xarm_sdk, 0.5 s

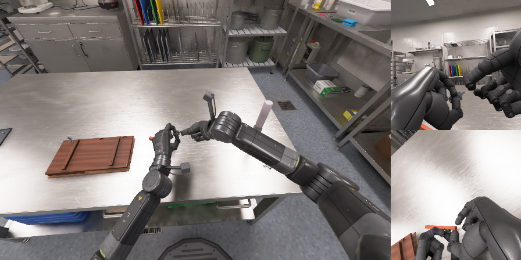R 514 13 129, 14 86 -50, 72 -44 -55, 4, tips 18 33 106, 18 61 108, 7 43 74, -10 40 66, -21 39 60. L 524 41 114, 78 -41 -48, -62 -36 -70, 0, tips 17 -39 106, 19 -57 108, 7 -44 65, -10 -42 58, -22 -41 53. Base. Camera 100 -6 601, 67 -4 -74, -6 -100 0
right.set_servo_cartesian([513.6, 13.4, 129.5, -132.2, -42.5, 21.9])
right.set_gripper_position(35)
right.move_thumb(17.5, 33.1, 106.1)
right.move_index(17.9, 61.0, 108.1)
right.move_middle(6.5, 43.3, 74.3)
right.move_ring(-10.0, 39.9, 66.3)
right.move_little(-21.1, 38.9, 59.6)
left.set_servo_cartesian([524.5, 40.9, 113.7, -124.5, -32.4, -97.5])
left.set_gripper_position(0)
left.move_thumb(17.4, -38.8, 106.2)
left.move_index(18.7, -57.1, 108.1)
left.move_middle(6.6, -43.9, 65.3)
left.move_ring(-10.4, -41.9, 58.2)
left.move_little(-21.5, -41.1, 53.0)
base.move(0.0, 0.0, 0.0)

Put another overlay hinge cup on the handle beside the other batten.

right.set_servo_cartesian([516.9, 31.6, 120.2, -132.1, -41.9, 22.6])
right.set_gripper_position(39)
right.move_thumb(17.6, 32.7, 106.9)
right.move_index(17.6, 61.0, 108.1)
right.move_middle(6.4, 43.4, 73.8)
right.move_ring(-10.0, 39.9, 66.4)
right.move_little(-20.8, 38.9, 58.9)
left.set_servo_cartesian([524.0, 41.6, 113.8, -124.5, -32.4, -97.5])
left.set_gripper_position(1)
left.move_thumb(17.8, -41.3, 104.7)
left.move_index(19.3, -54.0, 106.4)
left.move_middle(6.6, -44.0, 66.1)
left.move_ring(-10.5, -42.1, 58.0)
left.move_little(-21.2, -40.4, 53.2)
base.move(0.0, 0.1, 0.0)
